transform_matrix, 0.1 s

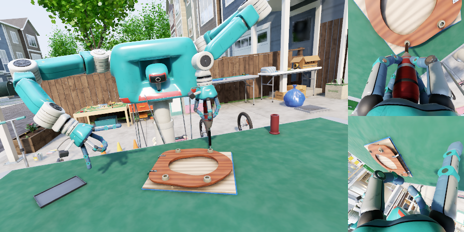R 409 -227 129, -7 70 -71, -99 -10 -1, 16, tips 0 -14 111, 94 0 111, 0 15 111, -96 0 109. L 362 175 180, -1 4 -100, -10 -99 -4, 24, tips 0 19 121, 18 0 122, 0 -18 122, -19 0 122. Base. Camera 1055 -23 382, -96 8 -25, 12 99 -12
right matrix: 0.076 -0.995 -0.068 0.409 -0.703 -0.102 0.703 -0.227 -0.707 -0.005 -0.707 0.129; gripper: 0.016; thumb: 0.000 -0.014 0.111; index: 0.094 0.000 0.111; middle: 0.000 0.015 0.111; ring: -0.096 0.000 0.109
left matrix: 0.995 -0.102 -0.014 0.362 -0.101 -0.994 0.041 0.175 -0.018 -0.040 -0.999 0.180; gripper: 0.024; thumb: 0.000 0.019 0.121; index: 0.018 0.000 0.122; middle: 0.000 -0.018 0.122; ring: -0.019 0.000 0.122
base: 0.000 0.000 0.000

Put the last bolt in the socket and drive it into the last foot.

right matrix: 0.076 -0.995 -0.068 0.409 -0.703 -0.102 0.704 -0.227 -0.707 -0.005 -0.707 0.130; index: 0.096 0.000 0.108
left matrix: 0.994 -0.106 -0.016 0.361 -0.105 -0.993 0.045 0.176 -0.021 -0.044 -0.999 0.178; gripper: 0.009; thumb: 0.000 -0.007 0.105; index: -0.018 -0.001 0.094; middle: -0.002 0.018 0.092; ring: 0.017 -0.001 0.092
